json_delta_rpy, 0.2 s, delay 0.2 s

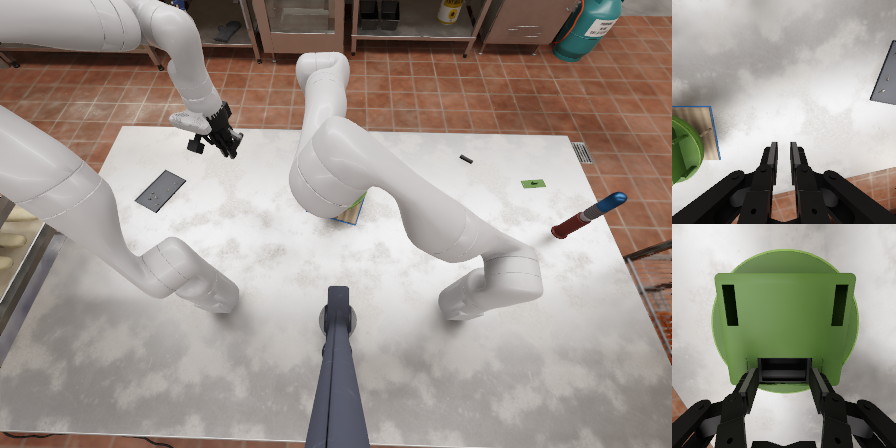R 418 44 136, 1 0 -100, -96 28 -1, 56. L 408 311 220, 0 0 -100, 28 96 0, 14. Camera -98 2 805, 44 1 -90, 3 -100 0

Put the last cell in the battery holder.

{"right": {"position": {"x": 0.9, "y": 0.0, "z": 7.8}}}
